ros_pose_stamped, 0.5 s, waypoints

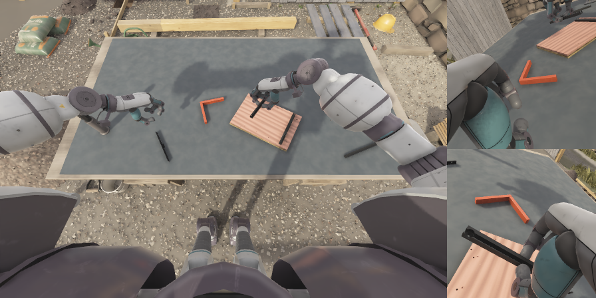R 607 -174 97, -15 13 -98, 57 82 2, 2, tips 24 42 133, 27 72 135, 9 56 79. L 531 299 114, 0 -27 -96, -68 71 -20, 8, tips 24 -38 133, 26 -78 135, 8 -54 93. Base. Head 0 68. Camera 130 0 724, 38 0 -93, 0 -100 0
right_pose: {position: {x: 0.6073, y: -0.1740, z: 0.0975}, orientation: {x: -0.296, y: -0.950, z: -0.040, w: 0.093}}
right_gripper: {position: 0.0016}
right_thumb: {thumb_x: 0.0244, thumb_y: 0.0423, thumb_z: 0.1330}
right_index: {index_x: 0.0269, index_y: 0.0724, index_z: 0.1352}
right_middle: {middle_x: 0.0086, middle_y: 0.0561, middle_z: 0.0786}
left_pose: {position: {x: 0.5312, y: 0.2994, z: 0.1138}, orientation: {x: 0.361, y: -0.922, z: 0.128, w: 0.049}}
left_gripper: {position: 0.0079}
left_thumb: {thumb_x: 0.0243, thumb_y: -0.0380, thumb_z: 0.1333}
left_index: {index_x: 0.0261, index_y: -0.0783, index_z: 0.1353}
left_middle: {middle_x: 0.0082, middle_y: -0.0543, middle_z: 0.0930}
base: {forward: 0.0000, left: 0.0000, turn_left: 0.000}
head: {pan: 0.002, tilt: 1.185}

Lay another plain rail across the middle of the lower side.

right_pose: {position: {x: 0.5952, y: -0.2072, z: 0.0541}, orientation: {x: -0.277, y: -0.961, z: -0.017, w: 0.000}}
right_gripper: {position: 0.0000}
right_thumb: {thumb_x: 0.0250, thumb_y: 0.0455, thumb_z: 0.1313}
right_index: {index_x: 0.0280, index_y: 0.0686, index_z: 0.1337}
right_middle: {middle_x: 0.0086, middle_y: 0.0556, middle_z: 0.0790}
left_pose: {position: {x: 0.4868, y: 0.3244, z: 0.0557}, orientation: {x: 0.277, y: -0.960, z: 0.024, w: -0.001}}
left_gripper: {position: 0.0075}
left_thumb: {thumb_x: 0.0244, thumb_y: -0.0382, thumb_z: 0.1330}
left_index: {index_x: 0.0265, index_y: -0.0787, index_z: 0.1353}
left_middle: {middle_x: 0.0080, middle_y: -0.0546, middle_z: 0.0930}
